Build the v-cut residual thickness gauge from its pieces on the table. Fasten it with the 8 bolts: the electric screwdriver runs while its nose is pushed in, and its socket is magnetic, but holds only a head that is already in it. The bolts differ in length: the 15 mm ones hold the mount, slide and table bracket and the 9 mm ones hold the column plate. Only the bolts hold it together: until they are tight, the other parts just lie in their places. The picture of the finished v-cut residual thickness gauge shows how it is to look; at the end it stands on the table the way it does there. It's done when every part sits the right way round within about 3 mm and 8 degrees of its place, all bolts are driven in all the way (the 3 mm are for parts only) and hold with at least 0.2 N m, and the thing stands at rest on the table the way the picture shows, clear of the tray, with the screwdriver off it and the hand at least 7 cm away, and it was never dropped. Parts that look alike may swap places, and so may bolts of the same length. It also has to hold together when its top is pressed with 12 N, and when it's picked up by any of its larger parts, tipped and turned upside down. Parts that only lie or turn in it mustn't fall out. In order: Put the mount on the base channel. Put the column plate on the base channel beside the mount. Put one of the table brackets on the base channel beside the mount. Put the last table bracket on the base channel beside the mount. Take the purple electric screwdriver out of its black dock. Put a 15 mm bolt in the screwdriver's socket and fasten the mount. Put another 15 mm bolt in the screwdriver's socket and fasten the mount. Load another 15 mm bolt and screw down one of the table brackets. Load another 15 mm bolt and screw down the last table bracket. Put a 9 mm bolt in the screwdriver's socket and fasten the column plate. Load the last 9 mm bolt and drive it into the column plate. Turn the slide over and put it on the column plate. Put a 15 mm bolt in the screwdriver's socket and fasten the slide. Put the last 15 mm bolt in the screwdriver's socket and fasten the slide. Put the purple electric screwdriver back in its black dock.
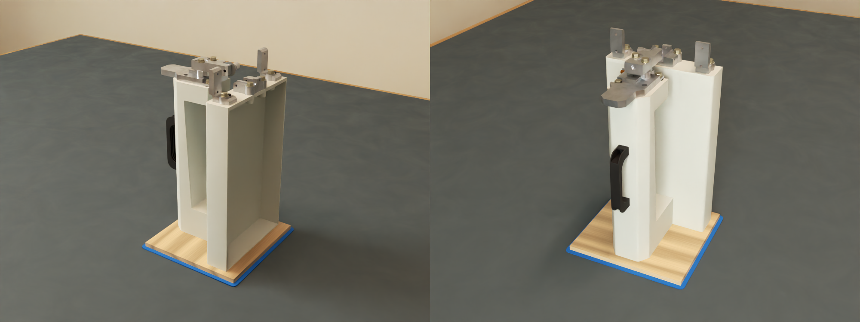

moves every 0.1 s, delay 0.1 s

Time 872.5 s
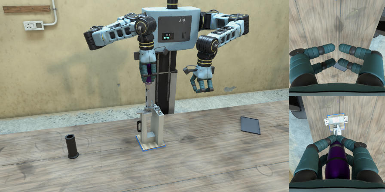C526 R505590472505600500523499403000t520493629i519505631m481507628r481492629e444556516 L564607474498600498476502597006t519511609i519489609m481489608r481511609e616542531

hold
R500503502
hold
hold
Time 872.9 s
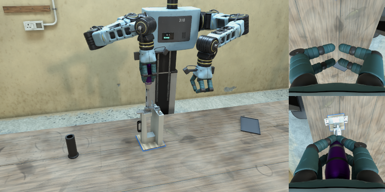C526 R505590472505600500523499403000t520493630i519505631m481507628r481492629e444556516 L564607474498600498476502597006t519511609i519489609m481489608r481511609e616542531

hold
hold
hold
hold
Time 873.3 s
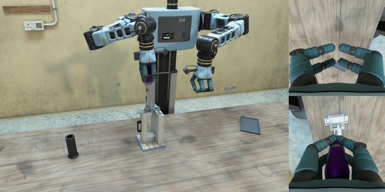C526 R505590472505600500523499403000t520493630i519505631m481507628r481492629e444556516 L564607474498600498476502597006t519511609i519489609m481489608r481511609e616542531

hold
hold
hold
hold
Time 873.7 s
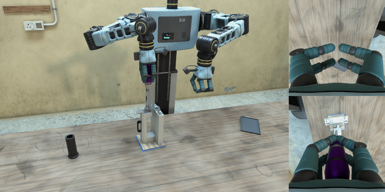C526 R505590472505600500523499403000t520493630i519505631m481507628r481492629e444556516 L564607474498600498476502597006t519511609i519489609m481489608r481511609e616542531

R500503501
hold
hold
R500503502
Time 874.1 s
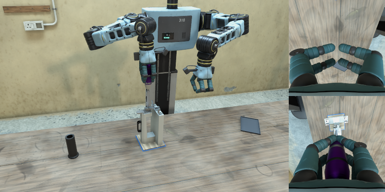C526 R505590472505600500523499403000t520493630i519505631m481507628r481492629e444556516 L564607474498600498476502597006t519511609i519489609m481489608r481511609e616542531

hold
hold
hold
hold
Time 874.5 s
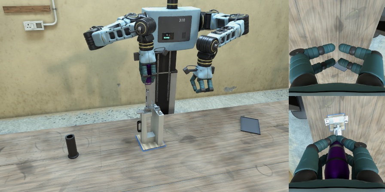C526 R505590472505600500523499403000t520493630i519505631m481507628r481492629e444556516 L564607474498600498476502597006t519511609i519489609m481489608r481511609e616542531

R501503501
hold
hold
hold
